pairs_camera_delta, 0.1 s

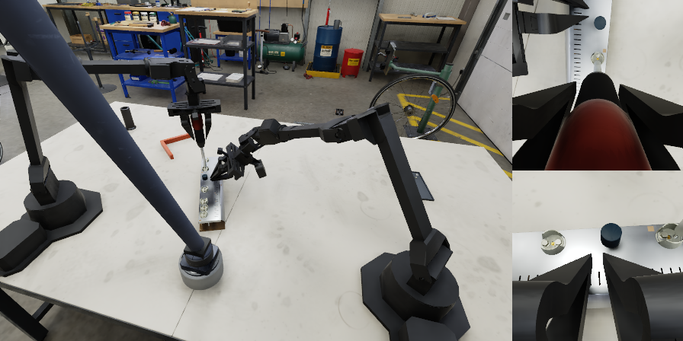R -133 23 827, -71 61 36, -13 -61 79, 9. L -176 -109 809, 2 80 60, -99 10 -10, 35. Camera 571, 1 -80 -60

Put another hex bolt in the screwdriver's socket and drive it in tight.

R: rotation rx=+0.0 ry=+0.0 rz=-0.1 grip=-1 | L: position x=+0 y=+0 z=+0 grip=-11
